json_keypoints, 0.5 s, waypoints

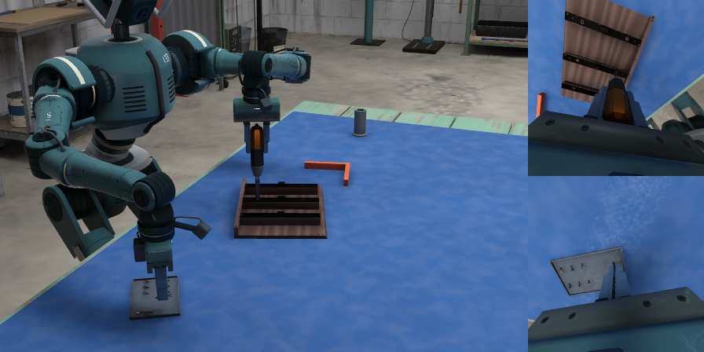R 584 -426 46, 0 1 -100, 74 -67 0, 2. L 431 54 170, -1 0 -100, -76 -65 1, 32. Base. Camera 1478 -1224 747, -58 73 -37, 78 62 -1
{"right": {"points": [583.7, -426.6, 165.7, 576.0, -418.4, 45.7, 592.2, -433.0, 45.7]}, "left": {"points": [432.0, 53.7, 290.5, 411.1, 37.3, 170.6, 450.2, 71.1, 170.3]}, "base": [0.0, 0.0, 0.000]}

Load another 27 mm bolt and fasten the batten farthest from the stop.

{"right": {"points": [584.0, -426.5, 164.1, 577.1, -418.8, 44.1, 591.9, -432.2, 44.1]}, "left": {"points": [432.2, 54.2, 284.4, 423.1, 47.7, 164.5, 438.3, 60.8, 164.4]}, "base": [0.1, 0.1, 0.000]}
